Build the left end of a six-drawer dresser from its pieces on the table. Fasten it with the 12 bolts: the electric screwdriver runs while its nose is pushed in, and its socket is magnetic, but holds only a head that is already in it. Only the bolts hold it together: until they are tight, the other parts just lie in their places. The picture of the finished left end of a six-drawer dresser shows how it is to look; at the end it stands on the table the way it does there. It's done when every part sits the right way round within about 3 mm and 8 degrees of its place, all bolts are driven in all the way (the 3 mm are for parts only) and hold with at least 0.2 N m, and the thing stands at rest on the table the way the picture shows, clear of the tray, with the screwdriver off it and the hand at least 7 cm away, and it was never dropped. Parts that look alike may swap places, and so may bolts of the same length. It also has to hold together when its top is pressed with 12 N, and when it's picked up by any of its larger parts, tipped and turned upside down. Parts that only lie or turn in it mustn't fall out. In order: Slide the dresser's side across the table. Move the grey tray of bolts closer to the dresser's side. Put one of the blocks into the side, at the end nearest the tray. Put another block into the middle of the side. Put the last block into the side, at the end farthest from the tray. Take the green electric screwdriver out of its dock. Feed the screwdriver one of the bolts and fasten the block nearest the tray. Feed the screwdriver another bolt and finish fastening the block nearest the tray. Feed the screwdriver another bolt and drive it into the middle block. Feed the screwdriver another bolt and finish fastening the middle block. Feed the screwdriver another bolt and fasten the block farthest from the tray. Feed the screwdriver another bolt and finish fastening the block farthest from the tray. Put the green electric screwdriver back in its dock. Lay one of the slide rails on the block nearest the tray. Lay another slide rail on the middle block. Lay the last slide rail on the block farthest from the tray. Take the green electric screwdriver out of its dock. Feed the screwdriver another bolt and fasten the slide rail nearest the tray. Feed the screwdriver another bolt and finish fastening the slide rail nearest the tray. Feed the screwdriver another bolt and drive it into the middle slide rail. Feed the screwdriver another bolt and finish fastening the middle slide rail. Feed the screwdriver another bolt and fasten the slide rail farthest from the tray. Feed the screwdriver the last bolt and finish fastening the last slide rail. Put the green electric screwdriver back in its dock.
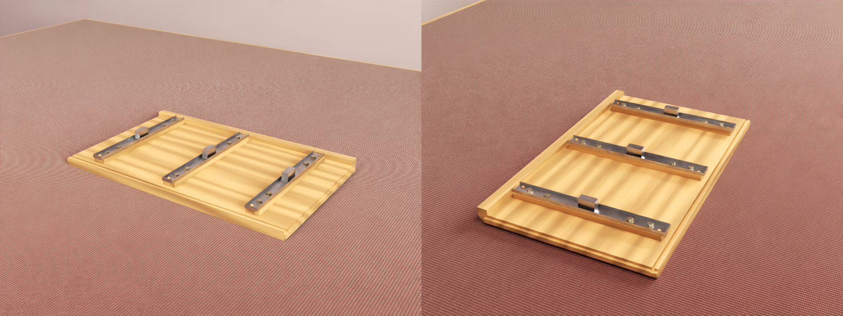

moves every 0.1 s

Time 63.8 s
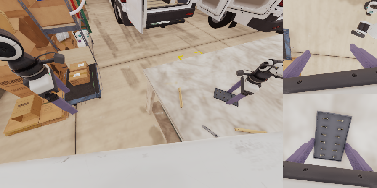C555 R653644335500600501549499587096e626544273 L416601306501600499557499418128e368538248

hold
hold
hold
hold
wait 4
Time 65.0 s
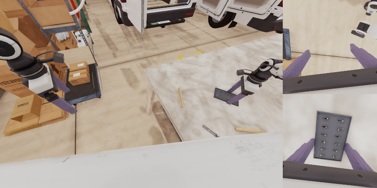C555 R653643335500600500549500587096e627547271 L416600306501600499557499418128e368538248

Re501509496
Re501510496
Re501510496
hold
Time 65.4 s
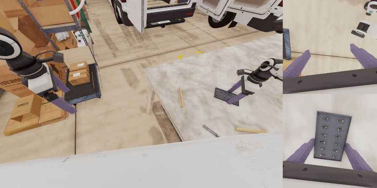C555 R653643335500600501549500587096e627550269 L416599306501600499557499418128e368538248

Re499509497
Re499512497
Re499511497
Re499511497
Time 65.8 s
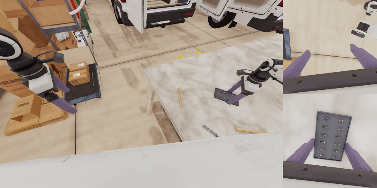C555 R653643335500600501549500587096e627555268 L416600306501600499557499418128e368538248

Re499510498
Re498511499
Re497511499
Re497511499
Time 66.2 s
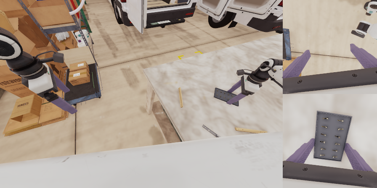C555 R653643335500600501549500587096e626560267 L416600306501600499557499418128e368538248

Re496512499
Re495512500
Re495512501
Re495513501
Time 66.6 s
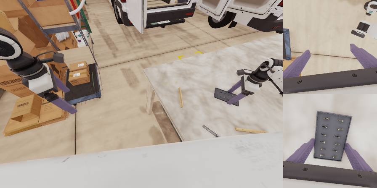C555 R653643335500600501549500587096e624565267 L416600306501600499557499418128e368538248

Re494513501
Re493511502
hold
hold
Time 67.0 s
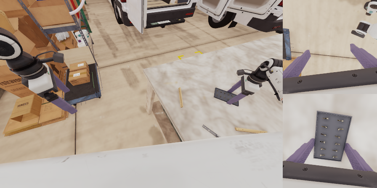C555 R653643335500600501549499587096e621569268 L416600306501600499557499418128e368538248

hold
hold
hold
hold
